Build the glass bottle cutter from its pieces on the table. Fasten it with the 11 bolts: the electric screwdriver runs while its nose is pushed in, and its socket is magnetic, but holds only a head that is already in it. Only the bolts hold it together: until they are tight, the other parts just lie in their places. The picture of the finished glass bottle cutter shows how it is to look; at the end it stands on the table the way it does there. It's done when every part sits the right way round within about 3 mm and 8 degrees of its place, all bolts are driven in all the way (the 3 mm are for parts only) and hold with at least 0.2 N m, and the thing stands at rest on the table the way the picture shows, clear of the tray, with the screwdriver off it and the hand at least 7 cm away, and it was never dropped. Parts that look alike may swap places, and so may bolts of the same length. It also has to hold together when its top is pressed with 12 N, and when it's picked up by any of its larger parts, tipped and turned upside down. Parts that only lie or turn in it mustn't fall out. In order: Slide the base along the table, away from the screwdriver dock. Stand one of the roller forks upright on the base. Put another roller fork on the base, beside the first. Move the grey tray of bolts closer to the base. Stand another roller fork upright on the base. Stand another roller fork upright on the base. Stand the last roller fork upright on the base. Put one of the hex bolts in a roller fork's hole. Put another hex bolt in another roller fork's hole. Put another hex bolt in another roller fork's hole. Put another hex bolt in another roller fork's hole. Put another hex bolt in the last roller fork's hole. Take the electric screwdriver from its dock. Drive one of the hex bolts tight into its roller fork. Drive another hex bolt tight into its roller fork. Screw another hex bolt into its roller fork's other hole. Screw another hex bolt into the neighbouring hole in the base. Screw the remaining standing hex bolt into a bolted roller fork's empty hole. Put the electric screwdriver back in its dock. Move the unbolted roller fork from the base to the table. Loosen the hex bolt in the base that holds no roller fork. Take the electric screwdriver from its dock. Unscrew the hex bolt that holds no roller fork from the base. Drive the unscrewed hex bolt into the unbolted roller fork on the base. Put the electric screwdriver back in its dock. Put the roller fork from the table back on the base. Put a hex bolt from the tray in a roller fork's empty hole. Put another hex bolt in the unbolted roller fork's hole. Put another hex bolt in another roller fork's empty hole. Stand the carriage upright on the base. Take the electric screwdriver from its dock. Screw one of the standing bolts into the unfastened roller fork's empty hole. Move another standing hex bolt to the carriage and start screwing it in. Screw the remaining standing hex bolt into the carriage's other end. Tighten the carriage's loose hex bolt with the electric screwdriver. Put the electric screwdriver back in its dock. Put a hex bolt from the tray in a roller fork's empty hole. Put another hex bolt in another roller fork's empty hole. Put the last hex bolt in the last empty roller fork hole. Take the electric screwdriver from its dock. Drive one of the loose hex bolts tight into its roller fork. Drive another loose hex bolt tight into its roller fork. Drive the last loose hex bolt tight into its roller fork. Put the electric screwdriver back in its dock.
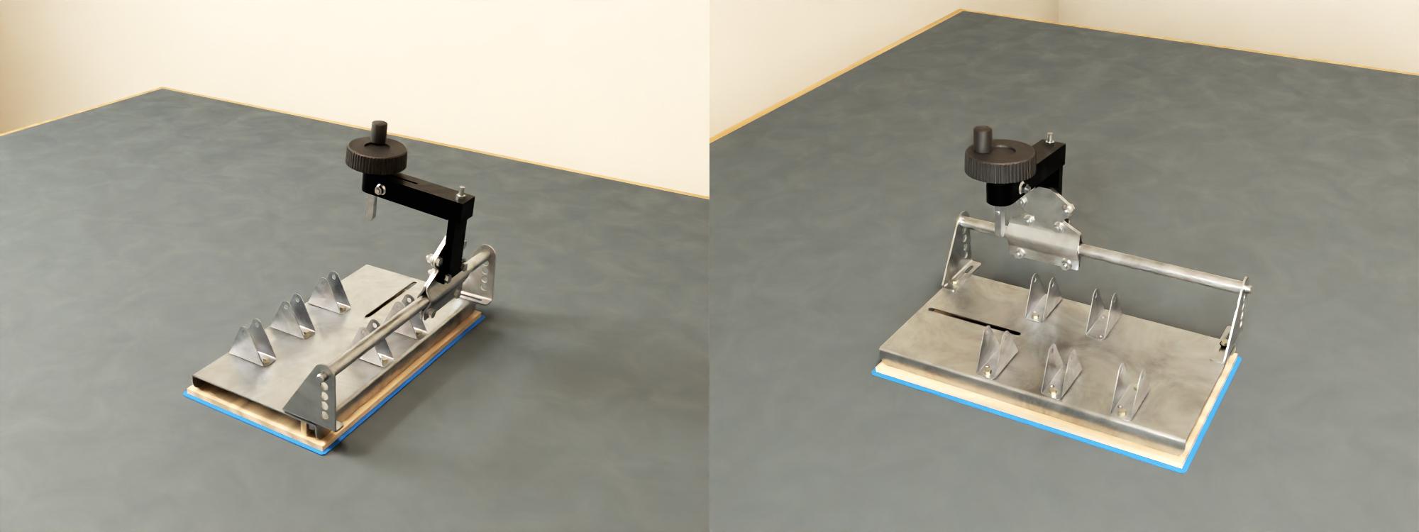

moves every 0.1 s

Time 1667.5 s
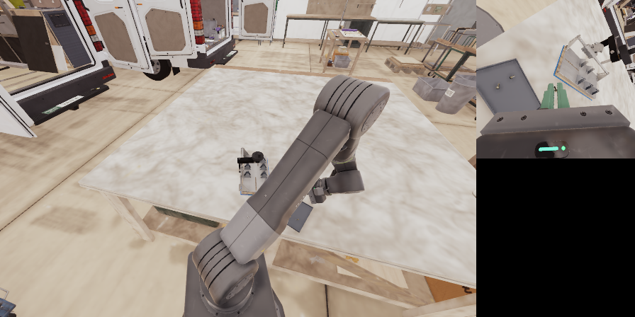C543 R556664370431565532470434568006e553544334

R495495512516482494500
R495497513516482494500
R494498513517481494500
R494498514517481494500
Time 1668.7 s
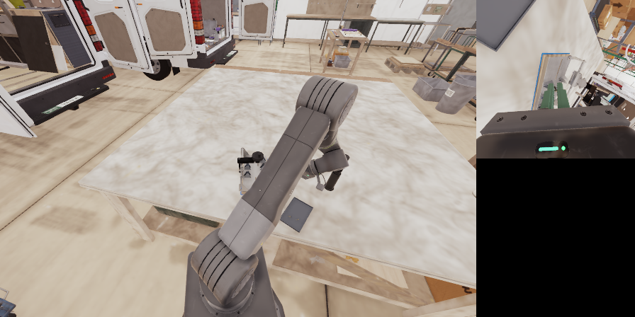C543 R549661389424563519435433464006e547548346

R495502513517483496500
R495504511517482497500
R495506511517482497500
R495507511517483497500
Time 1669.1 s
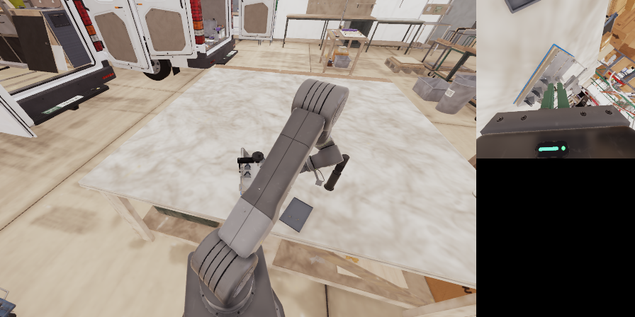C543 R547662394423562514446449433006e546552350

R494507511517483497500
R494506510517482498500
R494507511517482498500
R495508510518483498500
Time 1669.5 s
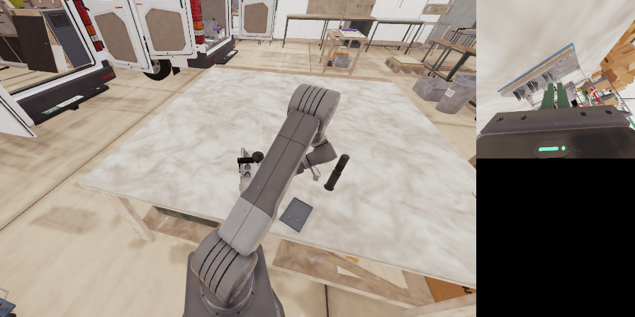C543 R545666399422562509466471411006e546557355

R495507510517483498500
R495507510516484499500
R495508509514486499500
R495509507511489499500
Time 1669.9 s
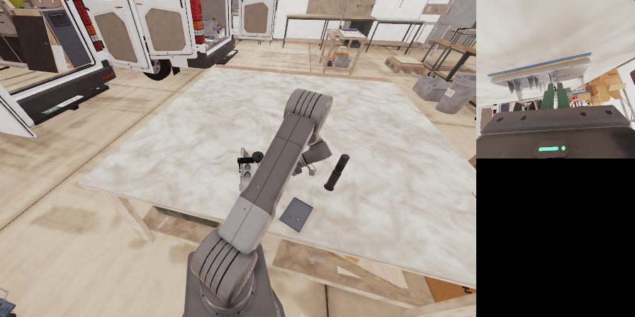C543 R544669404421561505488494401006e545561360

R494507504507494499500
R495505501504497500500
R497503499
hold
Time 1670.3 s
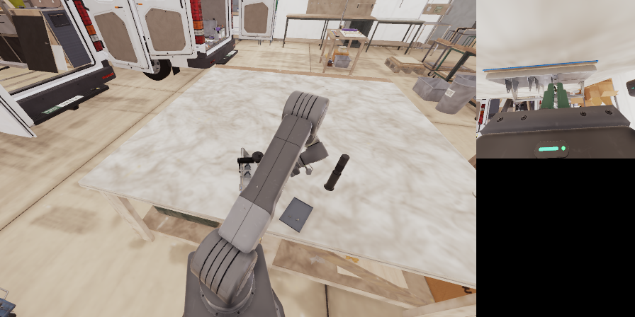C543 R542672405421561504495501400006e544563362

hold
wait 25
R499500499
R498503499
R495507499
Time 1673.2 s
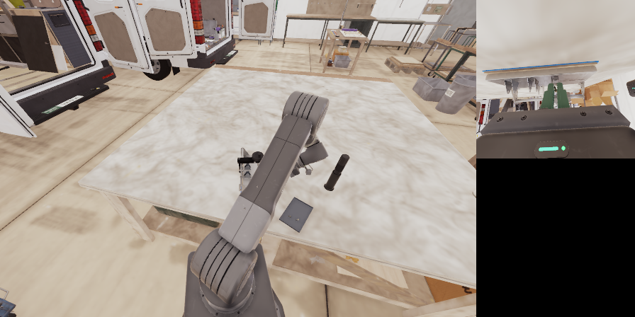C543 R542673405421561504495500400006e544564362

R493511499
R492512499
R493510499
R494506500
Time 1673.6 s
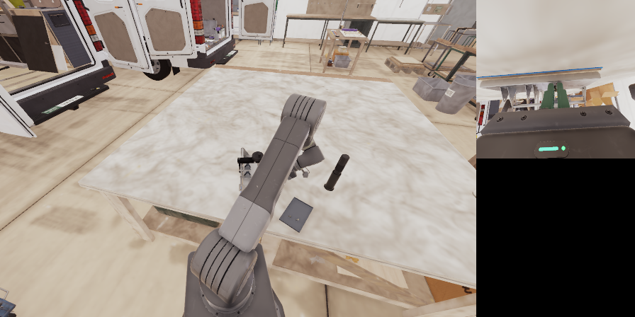C543 R539678405421561504495500400006e544566364

R496503500
R498501500
R498501501
hold
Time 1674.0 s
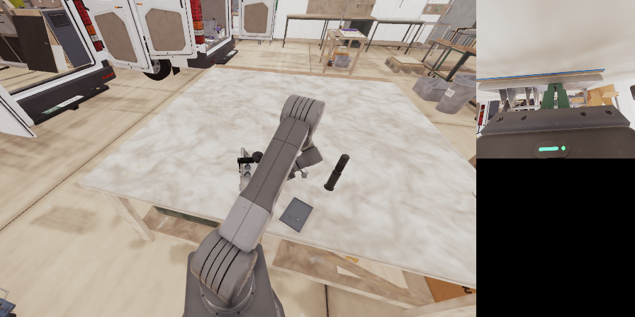C543 R538679406421561504495500400006e544567365

R498499498
R499499496
hold
R500500499
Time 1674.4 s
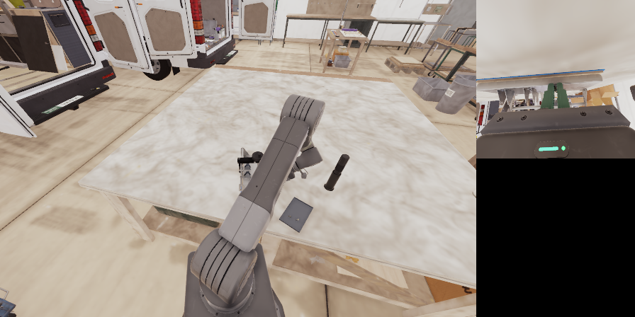C543 R538679405421561504495500400006e544567364

R499500501
R499500502
hold
R500500499
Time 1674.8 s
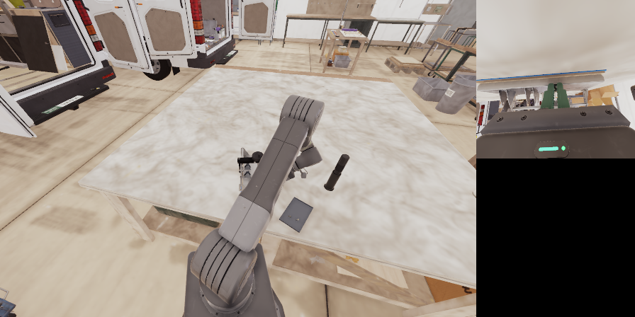C543 R538679406421561504495500400006e544567365

R499500497
hold
R499501498
R499501500
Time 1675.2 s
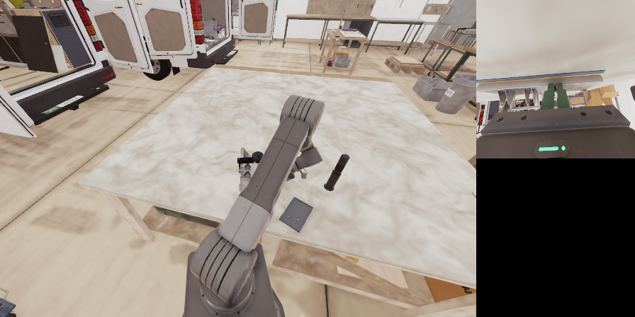C543 R538680405421561504495501400006e544567365

hold
hold
hold
hold
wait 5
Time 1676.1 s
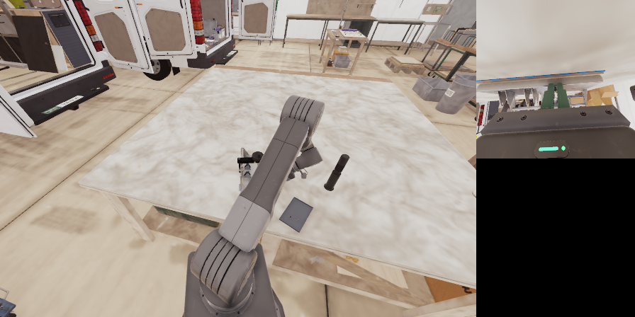C543 R538680405421561504495500400006e544568365

hold
hold
hold
R498500500500500500514
R498500500500500500504
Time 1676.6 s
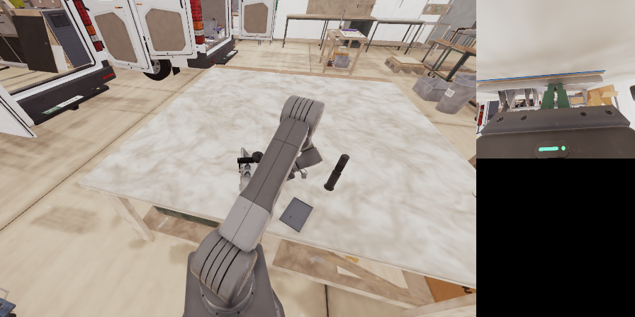C543 R538680405421561504495500400007e544568365

hold
R499499500500501499497
R500497499500500499497
R502493498500500500497
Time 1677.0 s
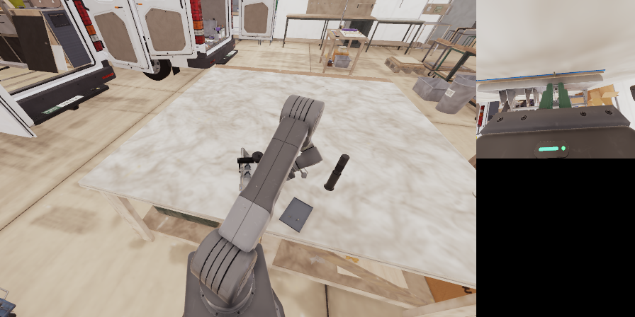C543 R538679405421561504495500400011e544567365

R504490498
R506489498500500500497
R506492499
R503495499501500500497
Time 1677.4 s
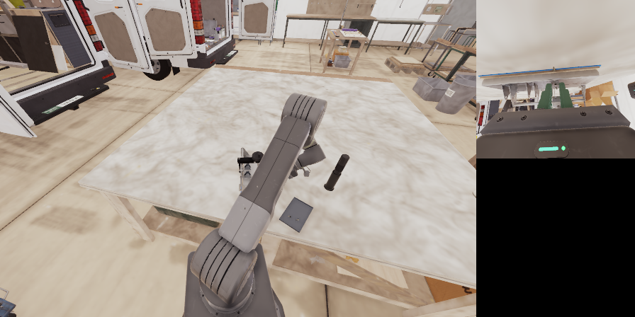C543 R541676405421561504495500400011e544565363

hold
R499499499500500500500
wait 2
R500499499
R500499499500500500503
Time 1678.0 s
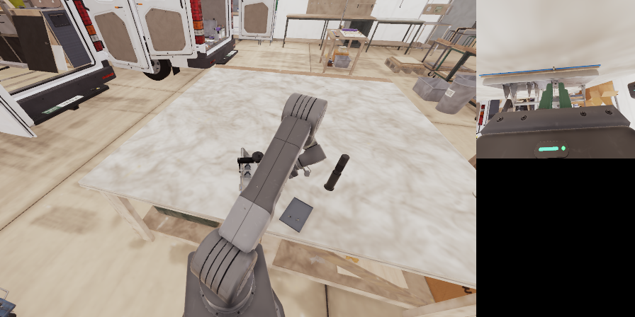C543 R541675405421561504495500400011e544565363

hold
hold
hold
R499499499500500500497
hold
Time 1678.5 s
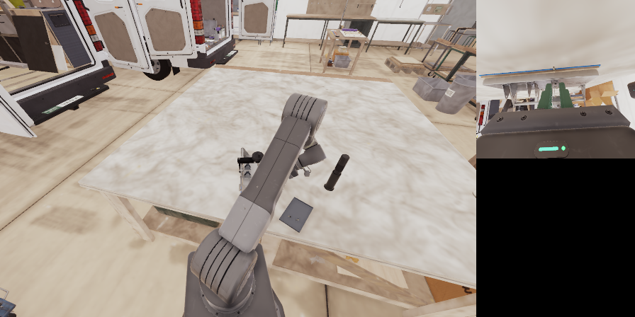C543 R541675405421561504495500400014e544565363

hold
hold
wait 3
R499499499500500499503
hold
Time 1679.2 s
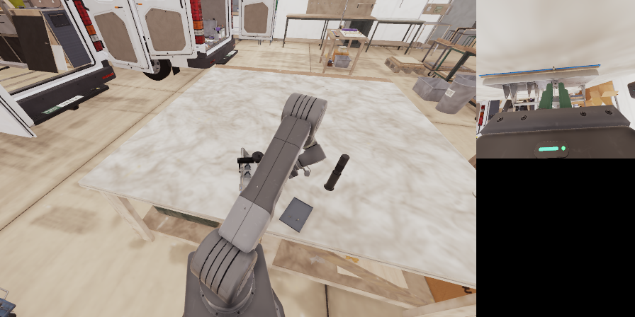C543 R540675405421562504495500400011e544565363

hold
hold
R500499499501500500503
R500499499501500500503
R499499499500500500503
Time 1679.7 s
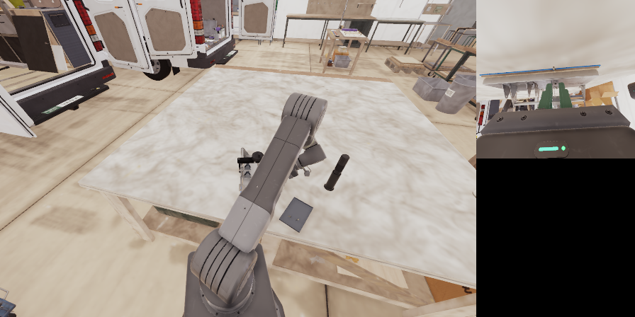C543 R541675405421562504495500400013e544565363

R499500499500500500497
hold
hold
hold
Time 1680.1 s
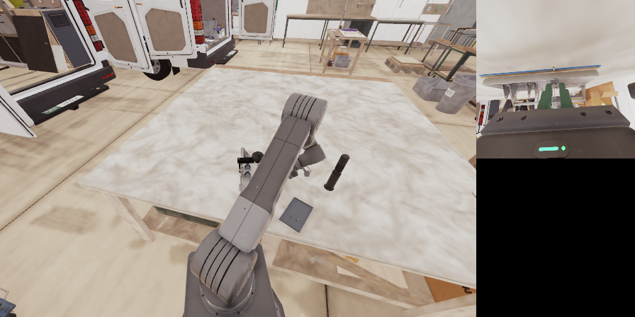C543 R541676405421561504495500400014e544565363

R499499499500500500507
hold
hold
hold
